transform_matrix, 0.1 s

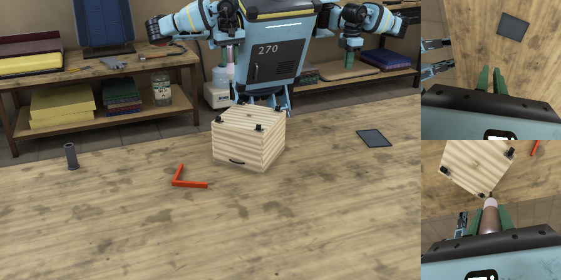R 358 -319 1125, 0 1 -100, 3 -100 -1, 32. L 423 162 1065, 0 -1 -100, 99 -13 0, 12. Base. Camera 1840 -810 1622, -85 23 -47, 28 96 -5
right matrix: 1.000 0.031 0.003 0.358 0.031 -1.000 0.005 -0.319 0.003 -0.005 -1.000 1.125; gripper: 0.032
left matrix: 0.132 0.991 -0.001 0.423 0.991 -0.132 -0.009 0.162 -0.009 0.000 -1.000 1.065; gripper: 0.012
base: 0.000 0.000 0.000

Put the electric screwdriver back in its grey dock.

right matrix: 1.000 0.031 0.006 0.382 0.031 -1.000 0.003 -0.357 0.006 -0.003 -1.000 1.121; gripper: 0.000
left matrix: 0.132 0.991 -0.001 0.424 0.991 -0.132 -0.008 0.162 -0.009 0.000 -1.000 1.065
